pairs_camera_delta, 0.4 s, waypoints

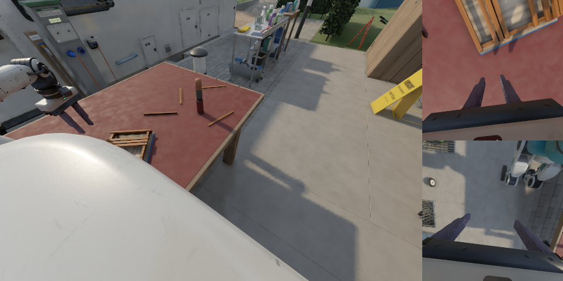R 423 162 175, 0 65 76, -81 -45 38, 128. L -579 -64 654, 0 64 77, -17 76 -63, 43. Base. Head 35 50. Camera 540, 0 -64 -77

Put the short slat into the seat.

R: position x=-2 y=-7 z=+6 rotation rx=+0.2 ry=-0.5 rz=-0.7 | L: position x=-12 y=+8 z=-7 rotation rx=-0.1 ry=-0.8 rz=-0.9
